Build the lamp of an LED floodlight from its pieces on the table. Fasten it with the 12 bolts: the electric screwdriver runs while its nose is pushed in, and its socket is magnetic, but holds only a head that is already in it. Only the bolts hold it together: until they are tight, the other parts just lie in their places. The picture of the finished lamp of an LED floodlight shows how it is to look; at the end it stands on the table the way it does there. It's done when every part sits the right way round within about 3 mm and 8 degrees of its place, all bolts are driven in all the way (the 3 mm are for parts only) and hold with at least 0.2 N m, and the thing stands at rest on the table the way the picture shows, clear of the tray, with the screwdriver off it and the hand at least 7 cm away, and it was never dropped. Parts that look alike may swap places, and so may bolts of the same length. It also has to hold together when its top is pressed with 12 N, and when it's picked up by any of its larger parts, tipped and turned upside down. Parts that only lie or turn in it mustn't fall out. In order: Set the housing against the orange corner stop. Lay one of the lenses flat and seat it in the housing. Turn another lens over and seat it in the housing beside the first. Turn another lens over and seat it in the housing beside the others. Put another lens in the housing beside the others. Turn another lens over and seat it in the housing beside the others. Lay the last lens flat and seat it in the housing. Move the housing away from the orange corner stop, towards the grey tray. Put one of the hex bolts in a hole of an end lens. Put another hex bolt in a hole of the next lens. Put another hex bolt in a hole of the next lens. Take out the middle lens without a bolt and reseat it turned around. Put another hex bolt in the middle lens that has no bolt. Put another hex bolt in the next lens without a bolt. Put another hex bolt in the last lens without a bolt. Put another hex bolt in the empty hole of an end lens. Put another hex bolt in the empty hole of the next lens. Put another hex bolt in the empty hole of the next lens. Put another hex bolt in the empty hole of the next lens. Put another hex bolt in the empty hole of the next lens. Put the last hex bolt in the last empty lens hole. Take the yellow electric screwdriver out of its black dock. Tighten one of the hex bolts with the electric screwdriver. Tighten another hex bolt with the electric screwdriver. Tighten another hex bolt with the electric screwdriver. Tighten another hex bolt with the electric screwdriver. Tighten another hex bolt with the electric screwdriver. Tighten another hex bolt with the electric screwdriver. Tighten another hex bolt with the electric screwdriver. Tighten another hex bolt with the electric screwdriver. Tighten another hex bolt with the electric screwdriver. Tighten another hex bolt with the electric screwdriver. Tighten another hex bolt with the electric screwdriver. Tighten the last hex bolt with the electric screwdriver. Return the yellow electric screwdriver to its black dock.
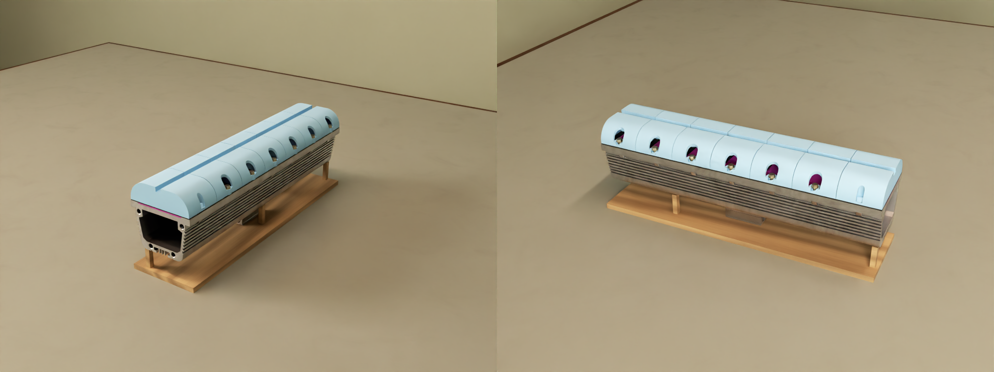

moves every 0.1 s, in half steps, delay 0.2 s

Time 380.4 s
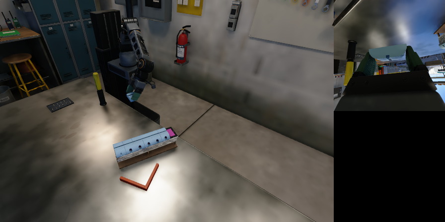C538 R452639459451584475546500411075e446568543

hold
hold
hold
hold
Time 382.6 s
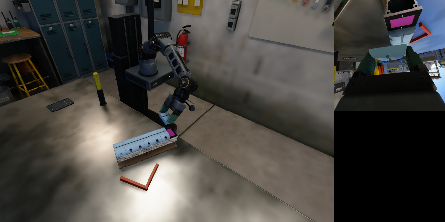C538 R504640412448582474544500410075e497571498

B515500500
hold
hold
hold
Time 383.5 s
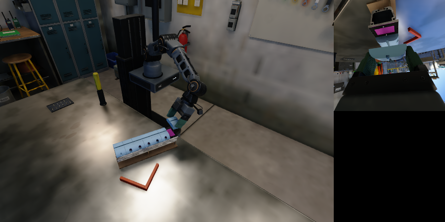C538 R510640407448582474544500410075e503571493

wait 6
R500508500
R498518502
R496532502
R494540501
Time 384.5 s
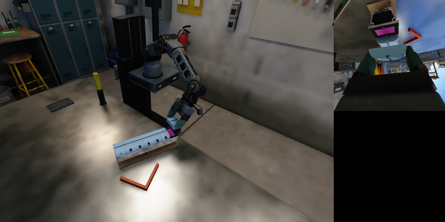C538 R510641408448582474544500410075e503572493

R494536499
R494524499
R498512498
hold
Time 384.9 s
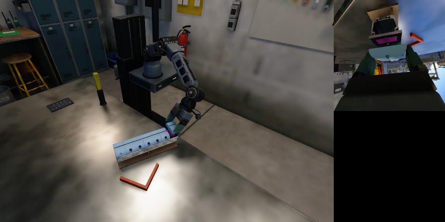C538 R508649408448582474544500410075e503575491

R500500500
hold
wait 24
R498506500
R494514501
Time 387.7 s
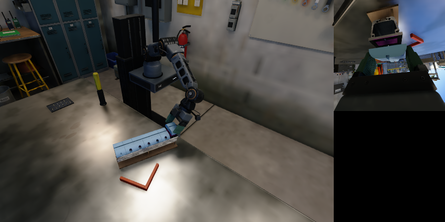C538 R508649407448582474544500410075e503575491

R492520501502500500500
R492522499
R494518499502500500500
R498512500
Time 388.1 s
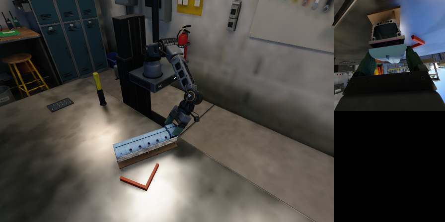C538 R507653407448582475544500410075e503577490

R498506500
R498504500
R498504498
hold
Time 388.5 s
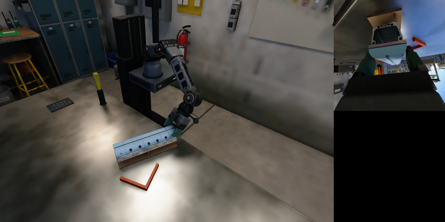C538 R506655407448582475544501410075e503578490

hold
R498504498
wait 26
R496504498500500500520
hold
hold
hold
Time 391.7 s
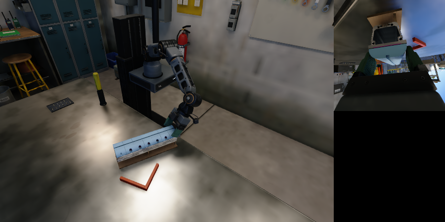C538 R506655407448582476544501410075e502578490

R500500500
hold
hold
hold
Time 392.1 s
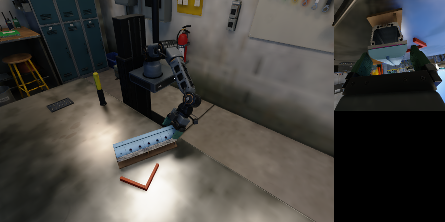C538 R506656407448582476544501410094e502578490

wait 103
R502492502
R504482502
R500470502500500498500
R492460503502500496500
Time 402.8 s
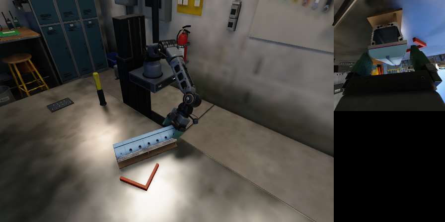C538 R506654407448582476544501410094e502577490

R468460503505500489500
R442470502510500481500
R424480502512500475500
R418484502513500473500
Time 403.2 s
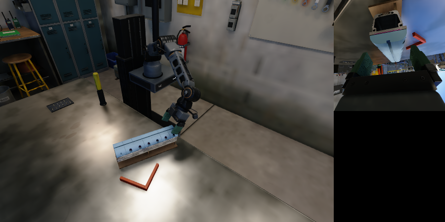C538 R502646408453586478545501410094e496569492

R414488503513502473500
R413494499513502473500
R415498499513500473500
R414502501513500473500
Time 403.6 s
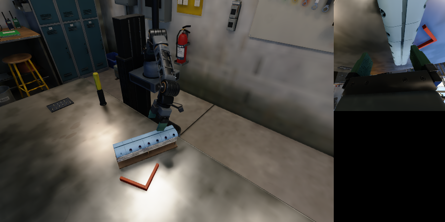C538 R483644408472595487544501410094e483564492

R418506502512500475500
R428510501510500477500
R446512501508500481500
R466510499505500489500
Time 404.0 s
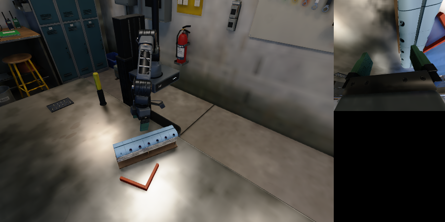C538 R465644408492600496544500410094e471567490

R482506500504500496500
hold
hold
hold
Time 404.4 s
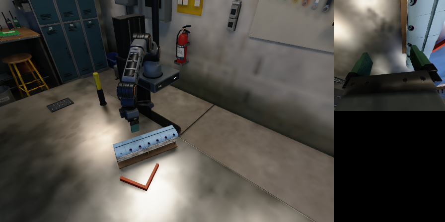C538 R458646408499600500545500410094e467570488

hold
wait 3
B504500500
B517500500
B532500500
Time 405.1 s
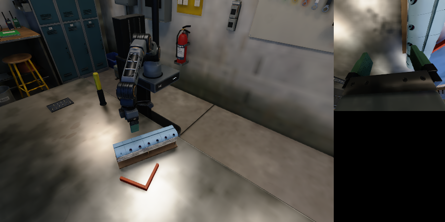C538 R458646408499600500544500410094e467570488

R506502497500500500500 B543500500
B545500500
B539500500
B528500500
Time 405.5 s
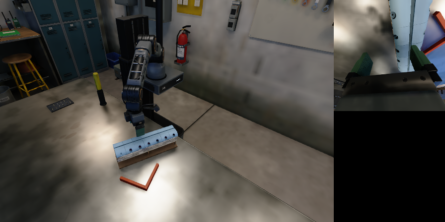C538 R470646399499600500544500410094e480570477

hold
hold
hold
hold
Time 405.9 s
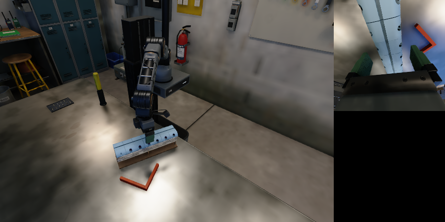C538 R477646392499600500544500410094e485570473

hold
hold
hold
hold
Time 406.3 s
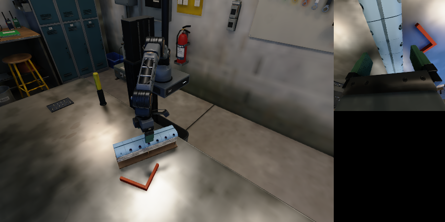C538 R476646393499600500544500410094e485570473

hold
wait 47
R500508500
R500520500
R502538500
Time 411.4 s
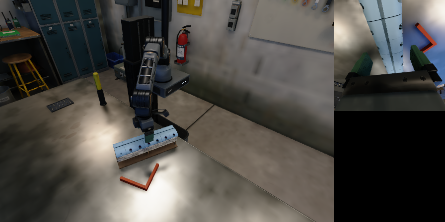C538 R476647393499600500544500410094e485570472

R504552502
R502554502
R500546500
R500538500
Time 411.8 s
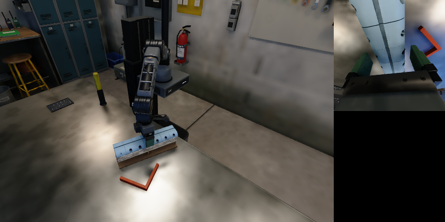C538 R477657393499600500544500410094e485574470

R500530500
R500518500
R500508500
hold
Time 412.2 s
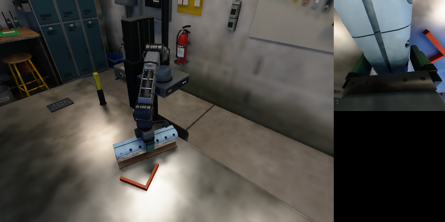C538 R477663393499600500545500410094e485577469

R500500500500500500471
hold
hold
hold
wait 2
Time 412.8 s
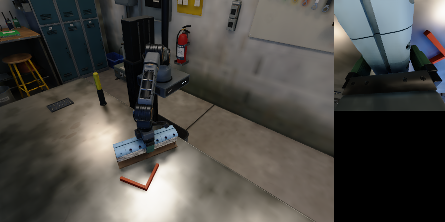C538 R477664393499600500545500410087e485578469

hold
hold
hold
hold
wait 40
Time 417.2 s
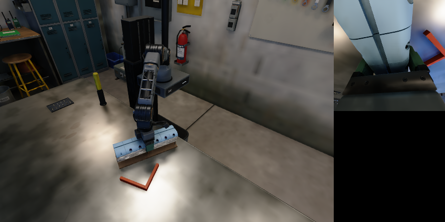C538 R477664393500600500544500410077e485578469

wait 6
R500492500
R500482500
R500470500
R500458500
R506448503498496500500
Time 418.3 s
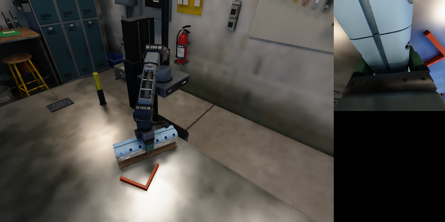C538 R477663393499600500545500410077e485577469

R513452511498494500500
R529466529500486500500
R547482549500476500500
R563484564500468500500
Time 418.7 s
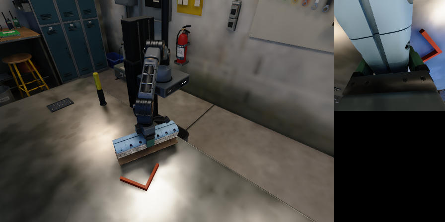C538 R479655395499600499548500412077e487569473

R568484572502466500500
R570484575502464498500
R570486575502464498500
R570486575502464500500
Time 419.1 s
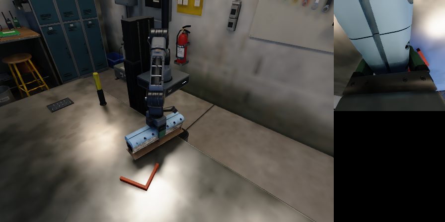C538 R493654408499600499568500427077e494557481

R570486573502464500500
R572488573502464500500
R572488573502464500500
R572488575500464500500
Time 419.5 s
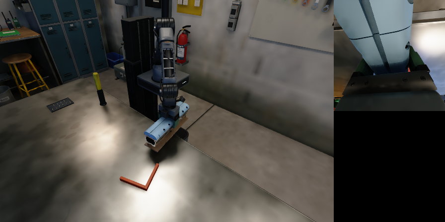C538 R508653425499600499586500449077e500548491

R572486575500464498500
R572486575502464500500
R572488575502464500500
R570488573502466500500
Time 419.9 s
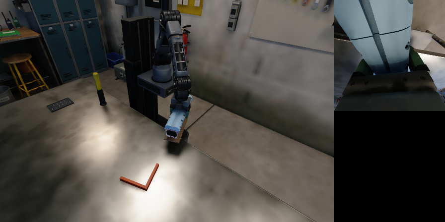C538 R524652441500600499597500476077e507542500

R570488571502466500500
R572488571502464500500
R572488573502464500500
R570486575500464500500
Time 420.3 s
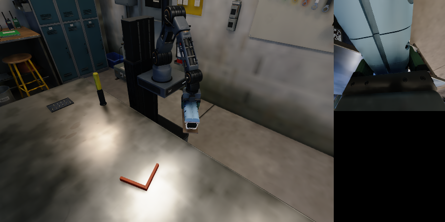C538 R540651457500600499600500503077e512539509

R572484575500464500500
R572486575502464500500
R572486573502464500500
R570488573500464500500
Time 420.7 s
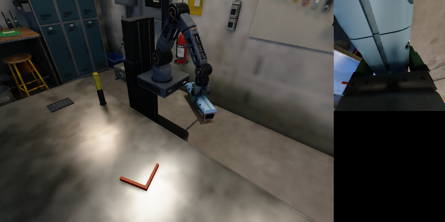C538 R556650474500600499595501531077e517537517

R572488573500464498500
R572488573502464500500
R574488573502464500500
R572488573500464500500
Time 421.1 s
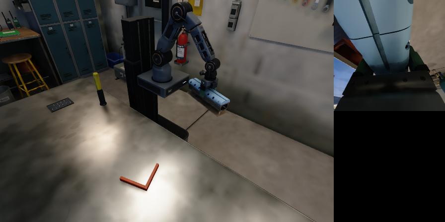C538 R571649490500600499582500557077e523537523

R572486573500464500500
R572486573500464500500
R570488571500464498500
R572488573500464498500
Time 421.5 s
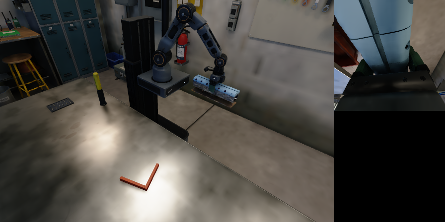C538 R587648507500600500563501578077e530540528

R572488573500464500500
R574488573500464500500
R574488573502464498500
R574486573502464498500
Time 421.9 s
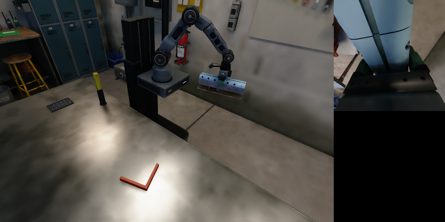C538 R602647523500600499538501592077e539544534

R574486573500464498500
R571486569500466498500
R565486566500470500500
R551488551500476498500
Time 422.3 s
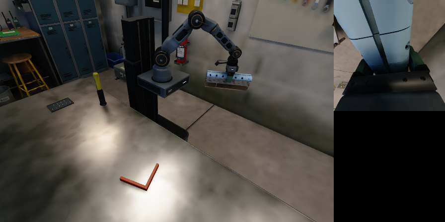C538 R618646539500600500511500599077e548551541

R533490533500484498500
R516488515
R506490503500498500500
hold
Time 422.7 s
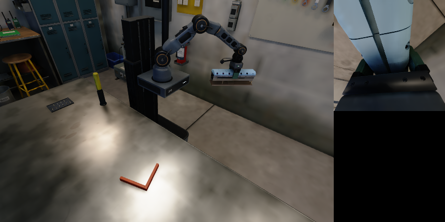C538 R628645549500600499494501600077e552557544

hold
R498490500
hold
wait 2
R499490494 B499500492
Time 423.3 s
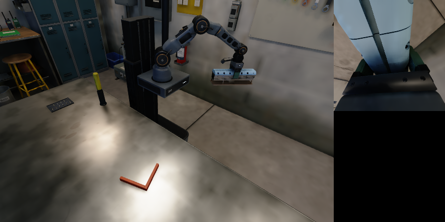C538 R628645549500600499494501600077e553557544

R498490476500504500500 B497500476
R497490452500510500500 B495500461
R495490444500512500500 B495500459
R495490468 B496500470
